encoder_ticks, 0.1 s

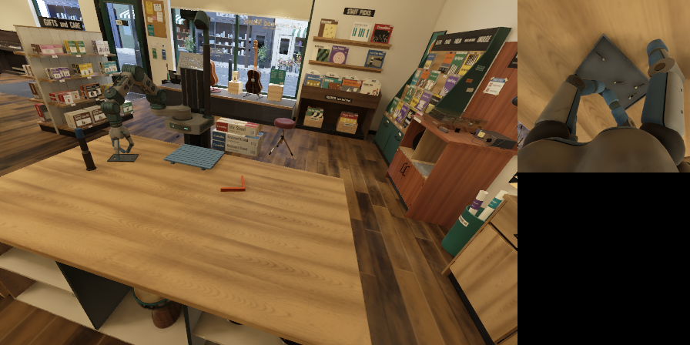R joints 53 -56 41 90 -8 50 80, 589 -79 44, -3 9 -100, 32 -94 -10, 3, tips 0 -11 156, 97 0 156, 0 11 156, -97 0 156. Torso joints 540. Base. Camera 1580 959 695, -84 -16 -51, -24 96 10
2651,1415,2517,3071,1953,2619,2956,3,0,-11,156,97,0,156,0,11,156,-97,0,156,540,0,0,2048

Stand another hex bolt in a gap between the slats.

2632,1400,2481,3087,1958,2637,2993,0,0,-6,153,97,0,156,0,1,150,-97,0,156,540,0,0,2048
